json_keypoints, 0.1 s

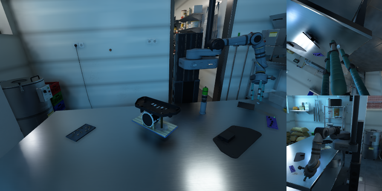R 329 430 38, 51 -34 -79, -69 40 -61, 44. Base. Camera 1286 -502 512, -93 3 -37, 5 100 -5
{"arm": {"points": [268.3, 470.6, 133.8, 351.0, 417.4, 57.9, 306.9, 443.0, 19.0]}, "base": [0.0, 0.0, 0.000]}

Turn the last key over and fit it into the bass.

{"arm": {"points": [294.1, 466.1, 148.8, 350.5, 411.7, 52.5, 305.5, 449.2, 26.3]}}
